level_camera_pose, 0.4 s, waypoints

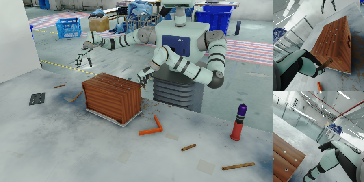R -333 477 1188, 4 92 -38, -56 -30 -77, 81, tips 13 -10 103, 18 89 104, 3 90 105. L 17 527 1008, -3 99 13, 96 -1 27, 0, tips 13 -32 104, 14 -46 105, 5 -38 53. Base. Camera 750, -2 49 87, 100 4 0
R417619547504592462444470423081t500500500i500500500m500500500 L504632502497599513596499527000t500500500i500500500m500500500 B500500500

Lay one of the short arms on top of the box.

L476625512496599512595500532000t501491497i501508497
